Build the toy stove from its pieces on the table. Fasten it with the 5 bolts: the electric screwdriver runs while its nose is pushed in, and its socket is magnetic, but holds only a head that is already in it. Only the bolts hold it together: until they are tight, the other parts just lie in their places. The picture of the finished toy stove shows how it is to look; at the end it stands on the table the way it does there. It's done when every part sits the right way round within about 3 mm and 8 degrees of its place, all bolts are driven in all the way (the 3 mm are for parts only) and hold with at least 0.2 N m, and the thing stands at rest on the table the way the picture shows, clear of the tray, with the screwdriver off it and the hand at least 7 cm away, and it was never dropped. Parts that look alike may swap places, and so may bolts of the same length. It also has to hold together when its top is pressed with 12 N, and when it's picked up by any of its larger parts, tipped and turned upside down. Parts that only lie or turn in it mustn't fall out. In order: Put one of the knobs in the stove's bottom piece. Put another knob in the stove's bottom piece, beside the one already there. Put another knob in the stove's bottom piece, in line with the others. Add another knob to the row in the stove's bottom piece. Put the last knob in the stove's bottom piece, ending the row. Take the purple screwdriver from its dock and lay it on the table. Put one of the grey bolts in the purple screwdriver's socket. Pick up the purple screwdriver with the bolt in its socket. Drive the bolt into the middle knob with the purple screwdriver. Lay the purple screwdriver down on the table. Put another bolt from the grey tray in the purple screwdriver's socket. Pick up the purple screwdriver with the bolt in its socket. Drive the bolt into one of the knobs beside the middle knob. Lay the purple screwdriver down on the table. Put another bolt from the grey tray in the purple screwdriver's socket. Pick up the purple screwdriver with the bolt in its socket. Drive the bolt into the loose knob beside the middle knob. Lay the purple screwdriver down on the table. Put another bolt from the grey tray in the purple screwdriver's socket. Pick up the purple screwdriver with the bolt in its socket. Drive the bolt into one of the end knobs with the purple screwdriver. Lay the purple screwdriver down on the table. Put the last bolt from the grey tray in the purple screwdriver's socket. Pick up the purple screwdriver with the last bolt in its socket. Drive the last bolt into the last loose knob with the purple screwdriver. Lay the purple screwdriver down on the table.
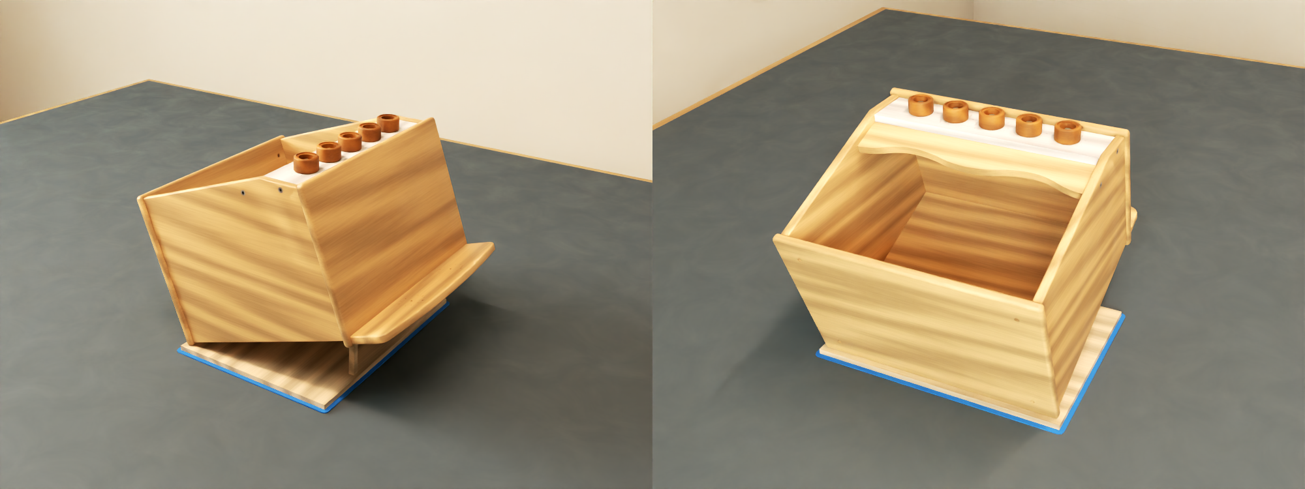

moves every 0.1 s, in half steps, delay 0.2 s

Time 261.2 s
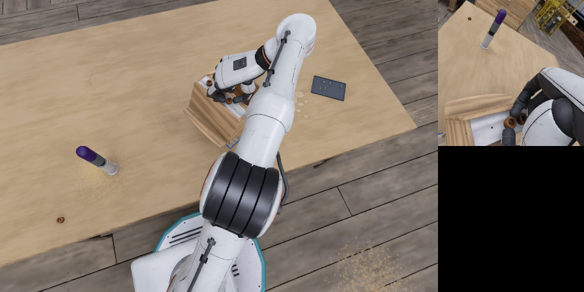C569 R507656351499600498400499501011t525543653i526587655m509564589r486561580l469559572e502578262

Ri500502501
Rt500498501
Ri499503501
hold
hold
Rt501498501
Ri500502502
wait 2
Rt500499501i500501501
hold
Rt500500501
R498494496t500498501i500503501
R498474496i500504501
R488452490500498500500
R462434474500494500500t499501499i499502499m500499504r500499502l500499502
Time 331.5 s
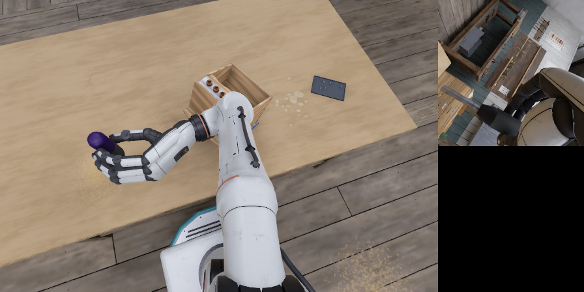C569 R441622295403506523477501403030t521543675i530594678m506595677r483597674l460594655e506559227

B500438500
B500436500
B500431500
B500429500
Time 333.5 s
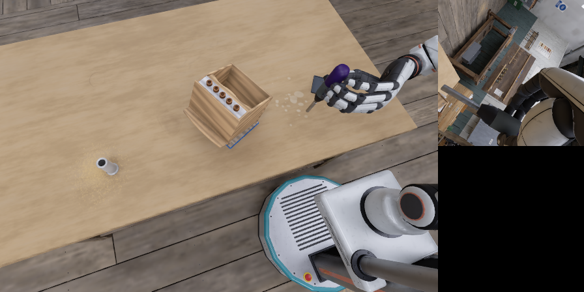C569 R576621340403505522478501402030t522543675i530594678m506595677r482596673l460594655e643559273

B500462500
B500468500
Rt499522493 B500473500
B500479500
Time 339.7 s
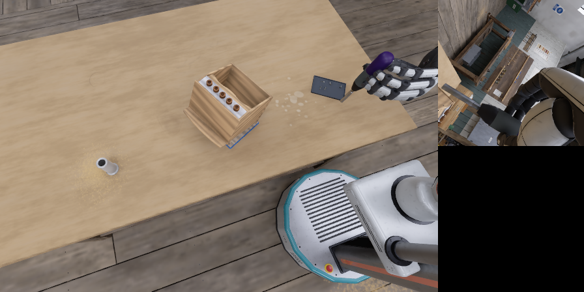C569 R606622350403505522478501402030t522543675i529594677m506595677r483596674l460594655e671559283

R470488488485506498500
R459488517473516495500
R452492543460524492500
R449494558450530492500
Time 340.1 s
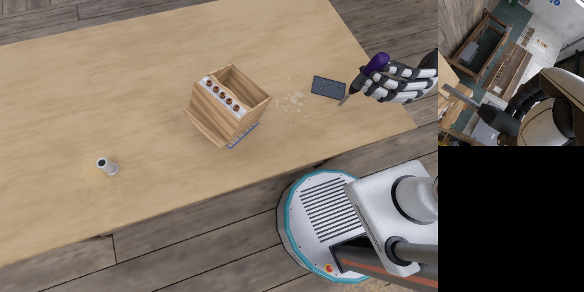C569 R601620348404509525474494404030t522543675i529594677m506595677r483596674l460594655e671559279

R454498566448534493500
R456502569446536492500
R463506566447536495500t500522493
R467508567446536496500
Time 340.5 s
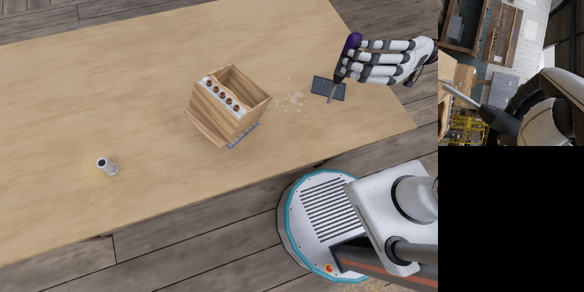C569 R590620361412528539453463420030t522543675i529594677m506595677r483595674l460594655e670559279

R473512566447536497500
R476516565449536499500
R481520561449538499500
R483524558448538500500m500495499
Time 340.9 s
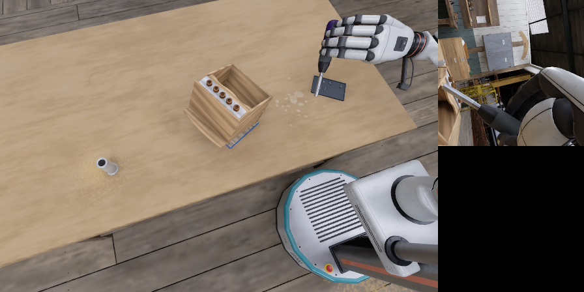C569 R582624375425549544434440455030t522543675i529594677m506595677r483595674l460594655e669559281

R486526555448540500500
R490530553450540501500
R493532548451540502500
R496536545452542505500
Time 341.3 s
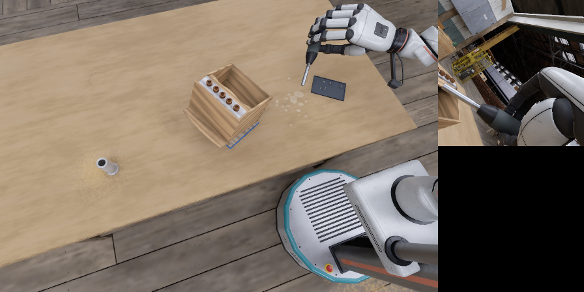C569 R577631387438568539427432501030t522542675i529593677m506594678r483595674l460594655e668559283

R501536540452542505500
R501538536453542503500
R504538531455544505500
R509542527456546506500
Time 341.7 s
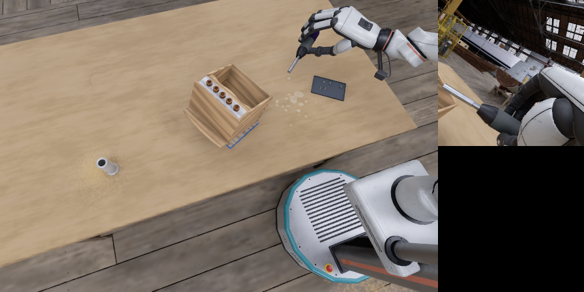C569 R576640396446580527435440547030t522542675i529594677m506594678r483595674l460594655e666560286

R512544522457546504500
R513544517457546504500
R514542511459550505500
R518544505460550503500
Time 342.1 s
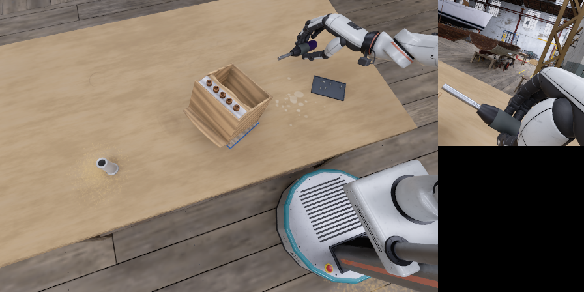C569 R577651401451586515459462583030t521543675i529594677m506595678r483595674l460594655e664560288

R518542497463546503500
R518538497468546501500
R520536491468546501500
R524538484468550501500
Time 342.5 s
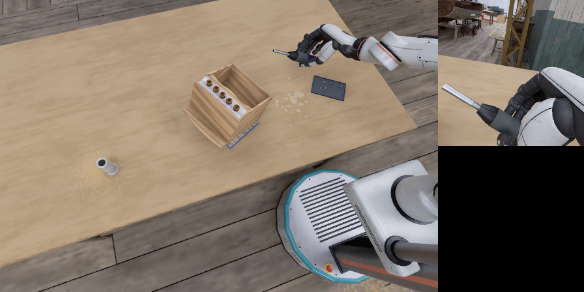C569 R579661401452587507493488599030t521543675i529594677m506595678r483595674l460594655e661561290

R525542475468554499500m500494498
R524542470469554497500
R526542462469556497500
R526538455473556495500
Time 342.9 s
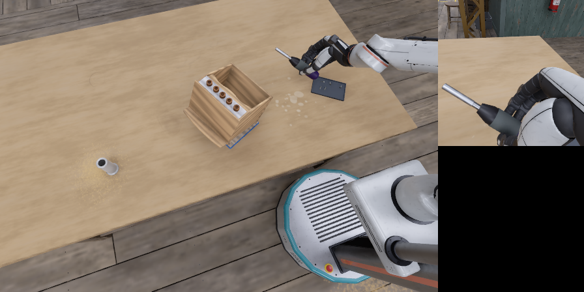C569 R584670398454589504531512594030t521543675i529594677m506595678r483595674l460594655e658562292

R527534446474556493500
R525532438475558491500
R524526432479558489500
R522524424478558486500
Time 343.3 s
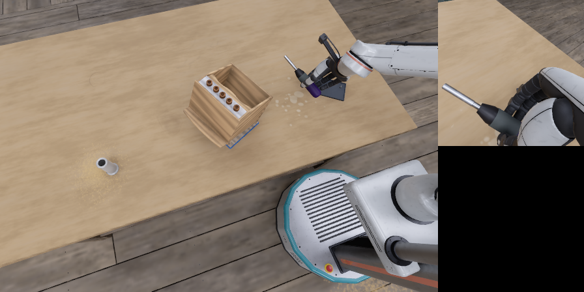C569 R589679387459591505568527568030t521543675i529594677m505595678r483595674l460594655e653563294

R518518419479556484500
R510514412481556481500
R501512408484554480500
R491510409487548480500
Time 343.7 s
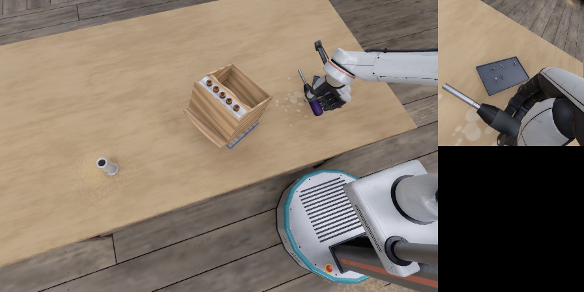C569 R593684371471595507592526528030t521543675i529594677m505595678r483595674l460594655e647565296

R476512426490534482500
R454520450493514489500
R448528477494500494500
R465530495
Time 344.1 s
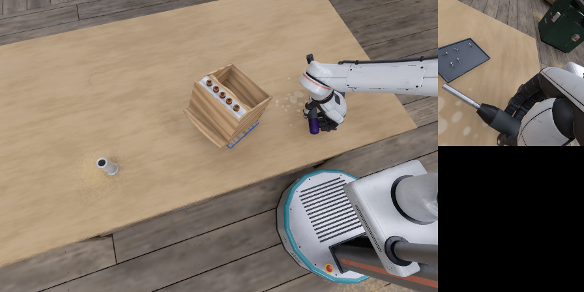C569 R590687354487599507599513496030t521543675i529594677m505595678r483595674l460594655e637569298

R485526502
R496518502
R500512500
hold
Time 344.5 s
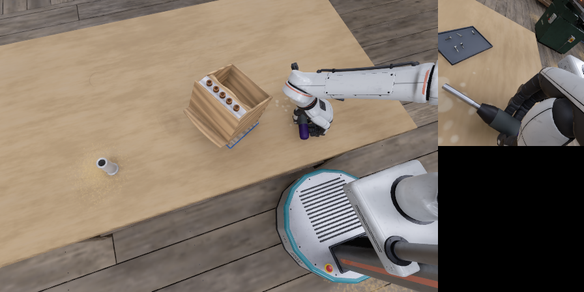C569 R583693352490599505599511497030t521543675i529594677m505594678r483595674l460594655e629574301

hold
hold
hold
hold
